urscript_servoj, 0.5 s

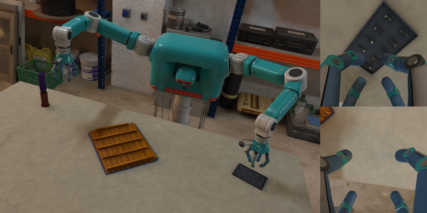R joints 85 107 -82 92 -73 90 -48, 371 -589 273, 0 -1 -100, -63 -78 0, 80, tips 0 -47 123, 47 0 123, 0 47 123, -47 0 123. L joints 86 73 -102 94 -87 64 -81, 490 408 95, 5 9 -99, -48 -87 -11, 38, tips 0 25 123, 26 0 123, 0 -26 123, -26 0 123. Torso joints 412. Base. Camera 1486 69 915, -84 -12 -53, -21 97 12
servoj([1.4848, 1.8700, -1.4362, 1.6081, -1.2777, 1.5668, -0.8390]) # right
rq_move(94) # right
set_thumb([0.000, -0.047, 0.123]) # right
set_index([0.047, 0.000, 0.123]) # right
set_middle([0.000, 0.047, 0.123]) # right
set_ring([-0.047, 0.000, 0.123]) # right
servoj([1.5060, 1.2683, -1.7772, 1.6419, -1.5130, 1.1187, -1.4103]) # left
rq_move(179) # left
set_thumb([0.000, 0.025, 0.123]) # left
set_index([0.026, 0.000, 0.123]) # left
set_middle([0.000, -0.026, 0.123]) # left
set_ring([-0.026, 0.000, 0.123]) # left
set_torso([0.412])
set_base([0.000, 0.000, 0.0000])

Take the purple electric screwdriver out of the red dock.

servoj([1.4012, 1.9260, -1.4513, 1.3104, -1.2533, 1.5820, -1.0821]) # right
rq_move(93) # right
set_thumb([0.000, -0.046, 0.123]) # right
set_middle([0.000, 0.046, 0.123]) # right
set_ring([-0.027, 0.000, 0.123]) # left
set_base([0.000, 0.000, 0.0001])
